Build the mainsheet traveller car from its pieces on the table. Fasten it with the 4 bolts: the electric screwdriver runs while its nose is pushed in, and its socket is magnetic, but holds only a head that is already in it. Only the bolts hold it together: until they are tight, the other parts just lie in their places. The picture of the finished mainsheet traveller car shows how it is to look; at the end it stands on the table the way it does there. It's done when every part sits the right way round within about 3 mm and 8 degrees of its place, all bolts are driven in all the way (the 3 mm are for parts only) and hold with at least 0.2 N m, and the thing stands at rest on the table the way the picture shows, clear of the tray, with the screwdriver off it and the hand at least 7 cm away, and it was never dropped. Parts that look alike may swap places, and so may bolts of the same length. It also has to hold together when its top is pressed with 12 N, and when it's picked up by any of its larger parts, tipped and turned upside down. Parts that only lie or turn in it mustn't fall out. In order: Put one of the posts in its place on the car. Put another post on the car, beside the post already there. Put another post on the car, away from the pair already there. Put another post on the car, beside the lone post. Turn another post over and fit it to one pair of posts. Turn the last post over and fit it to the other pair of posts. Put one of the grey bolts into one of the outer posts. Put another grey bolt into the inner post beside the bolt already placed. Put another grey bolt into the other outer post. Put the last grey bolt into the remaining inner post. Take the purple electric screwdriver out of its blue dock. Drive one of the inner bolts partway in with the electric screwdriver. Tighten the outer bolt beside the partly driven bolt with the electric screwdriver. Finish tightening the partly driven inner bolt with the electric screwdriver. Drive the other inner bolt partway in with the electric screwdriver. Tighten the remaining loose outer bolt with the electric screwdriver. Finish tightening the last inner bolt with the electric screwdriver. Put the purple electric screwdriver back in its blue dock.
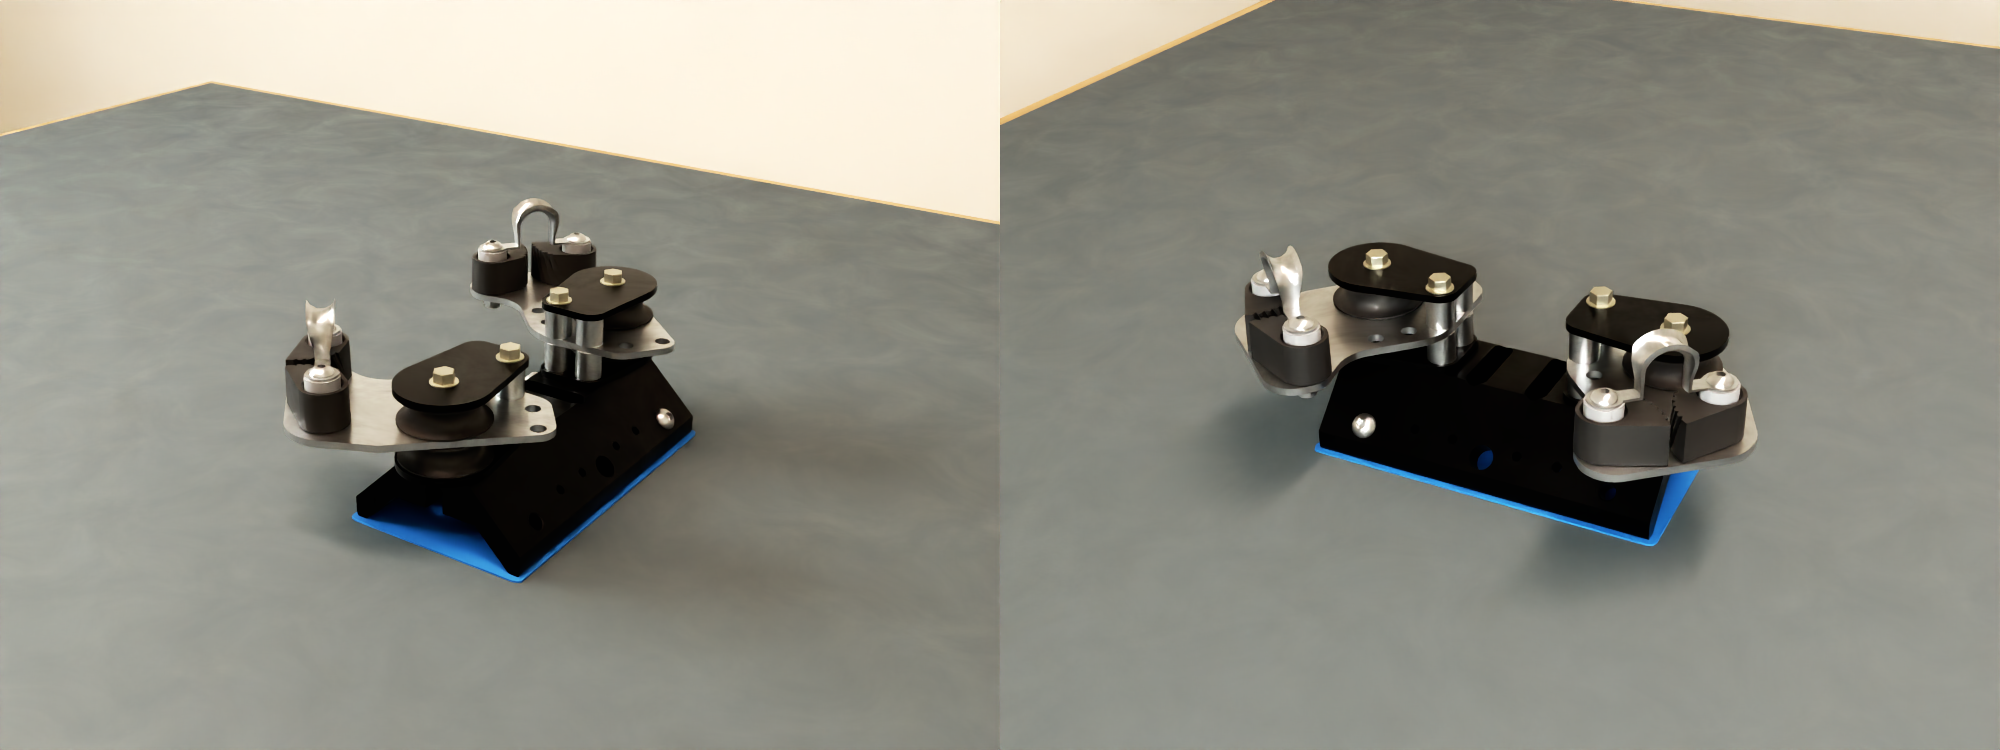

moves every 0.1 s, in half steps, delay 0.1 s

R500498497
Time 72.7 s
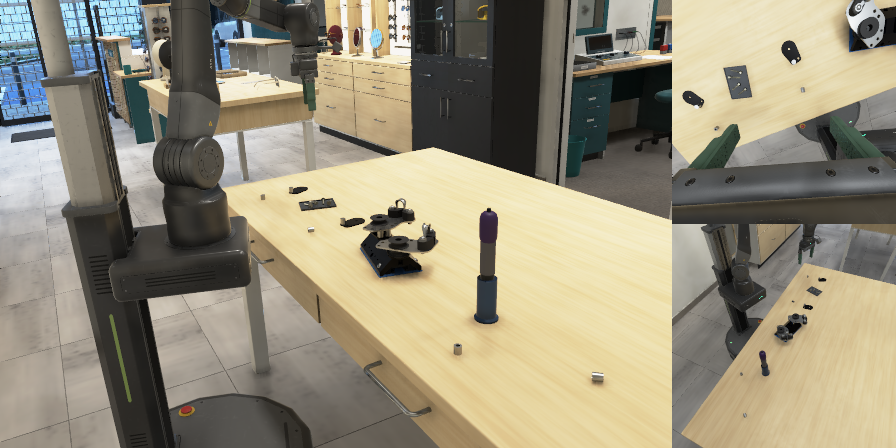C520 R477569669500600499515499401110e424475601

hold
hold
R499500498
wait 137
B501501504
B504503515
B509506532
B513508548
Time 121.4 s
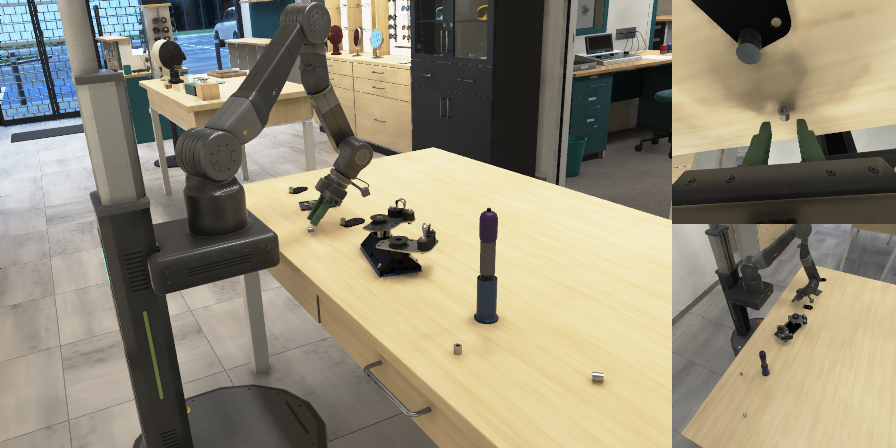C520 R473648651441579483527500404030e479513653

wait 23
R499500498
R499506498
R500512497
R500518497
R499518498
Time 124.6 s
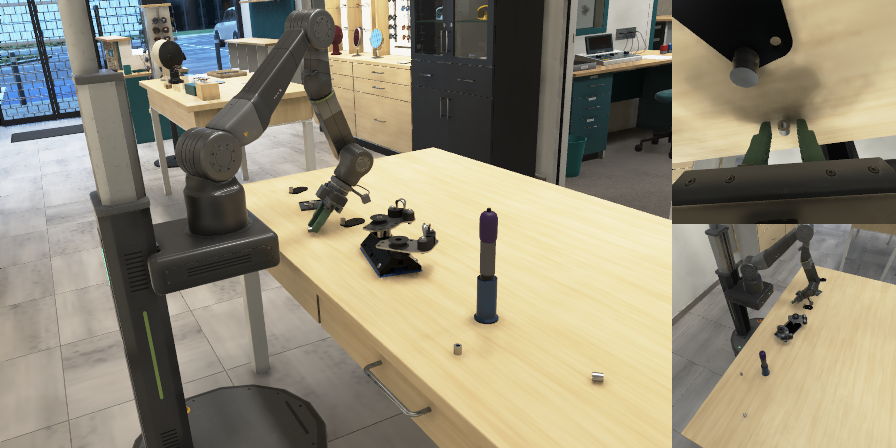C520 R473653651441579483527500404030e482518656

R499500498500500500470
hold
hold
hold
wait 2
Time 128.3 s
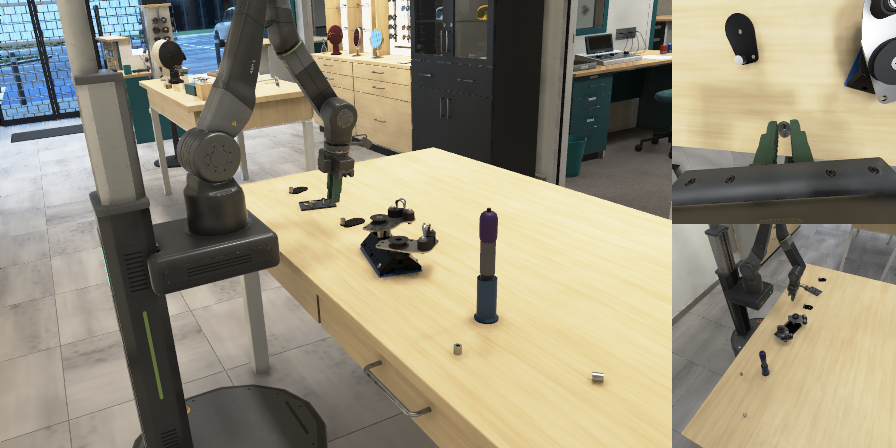C520 R491626632489599510552514416014e460484621

R537488460520488471500
R537490457519490472500
R539490459519490472500
R536492461517488473500
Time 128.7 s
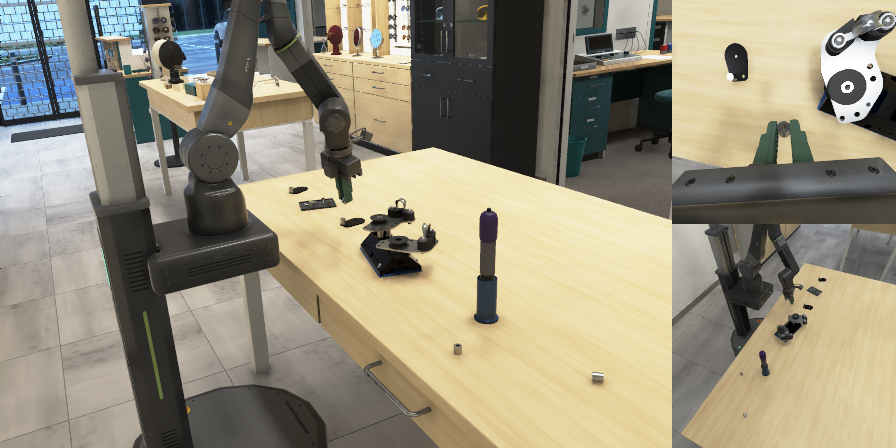C520 R500624624509596526562515423014e459481610

R532496464517488476500
R531498465517488476500
R532500467518488475500
R534502465520488474500
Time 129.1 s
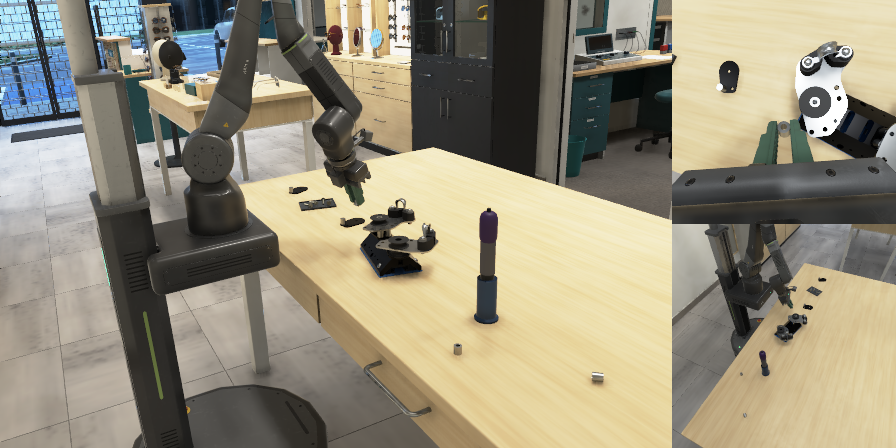C520 R507623616523589540571512431014e463481600

R535502464520488474500
R534506465519488472500
R532512469520486471500
R527516476519488472500
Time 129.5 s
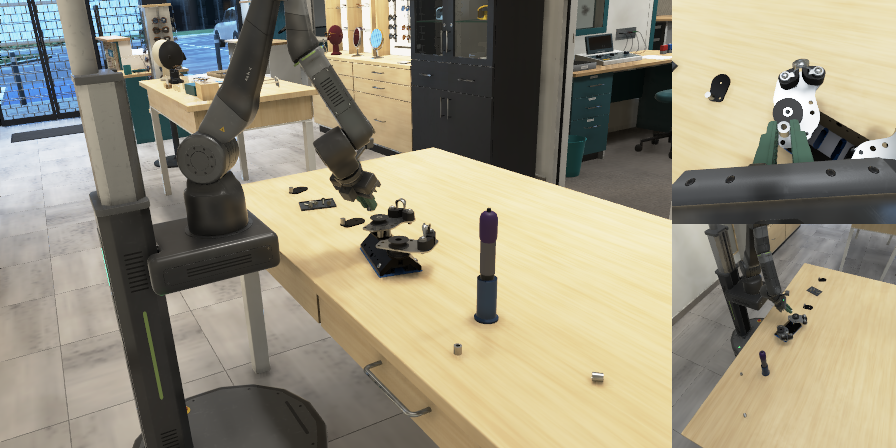C520 R516625607537573557580506440014e477489581

R521520481517490476500
R511524488512494483500
R505526493507496489500
R499526498
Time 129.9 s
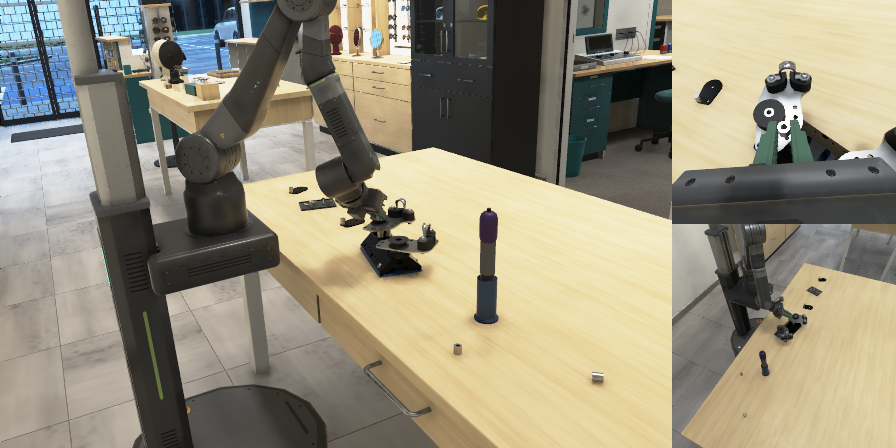C520 R519629604543563565583501444014e486497571

R497522500
R497512500
hold
R498500501
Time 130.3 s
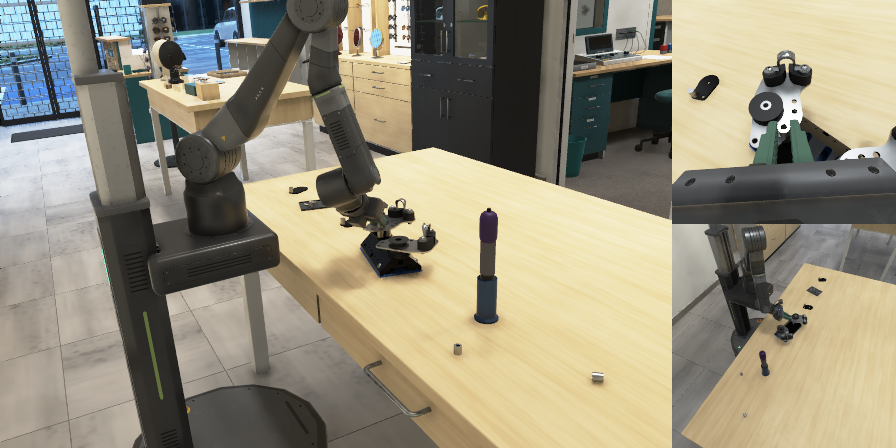C520 R519633604543562566583501445014e491502567

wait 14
R497502503
R498506504499500498500
hold
R498504501
